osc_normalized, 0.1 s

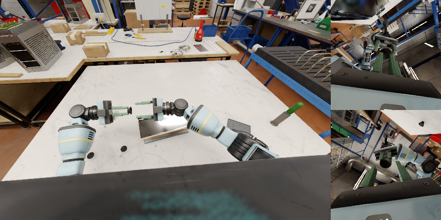R 474 99 251, 0 100 0, -71 0 -71, 54. L 474 160 253, 0 -100 0, 71 1 70, 18. Base. Camera 112 -6 663, 65 -5 -76, -8 -100 0

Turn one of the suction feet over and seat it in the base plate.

[-0.001, 0.039, 0.001, 0.000, 0.000, 0.000, 0.02, 0.000, 0.000, 0.000, 0.000, 0.000, 0.000, 1.00, 0.000, 0.000, 0.000]
